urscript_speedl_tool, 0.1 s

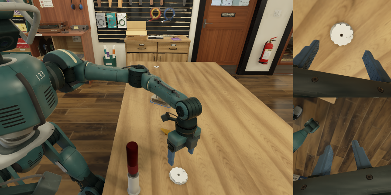R -204 342 101, 0 100 0, 57 0 -82, 38. L 132 490 424, 0 100 0, 84 -1 54, 86. Base. Camera 605, 1 50 87, 100 -1 0

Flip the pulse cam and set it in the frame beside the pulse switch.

speedl(in_tool([0.000, 0.000, 0.000, 0.00, 0.00, 0.00]), a=5) # right
rq_move(167) # right
speedl(in_tool([0.000, 0.000, 0.020, 0.00, 0.00, 0.00]), a=5) # left
rq_move(55) # left
set_base([0.000, 0.000, 0.00])
